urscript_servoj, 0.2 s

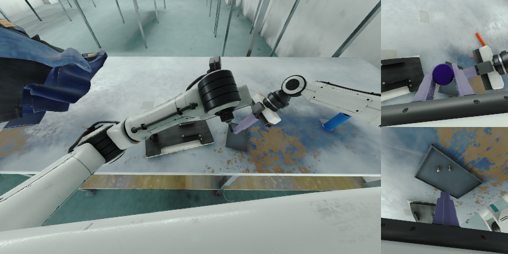R joints 67 64 -82 93 111 -67 105, 447 -248 49, -4 53 -85, -100 -9 0, 0. L joints 59 -6 -66 103 28 -96 89, 451 -168 186, 53 -36 -77, -3 -91 41, 37. Torso joints 328. Base. Head -6 54. Camera 143 -8 527, 58 -6 -81, -10 -99 0
servoj([1.1720, 1.1164, -1.4308, 1.6243, 1.9305, -1.1650, 1.8283]) # right
rq_move(255) # right
servoj([1.0364, -0.1049, -1.1562, 1.7960, 0.4828, -1.6797, 1.5566]) # left
rq_move(181) # left
set_torso([0.328])
set_base([0.000, 0.000, 0.0000])
set_head([-0.1049, 0.9417])

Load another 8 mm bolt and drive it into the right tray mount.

servoj([1.1703, 1.1164, -1.4315, 1.6253, 1.9296, -1.1624, 1.8287]) # right
rq_move(231) # right
servoj([1.0322, -0.1000, -1.1506, 1.8045, 0.4838, -1.6712, 1.5591]) # left
rq_move(253) # left
set_base([0.000, 0.000, 0.0002])
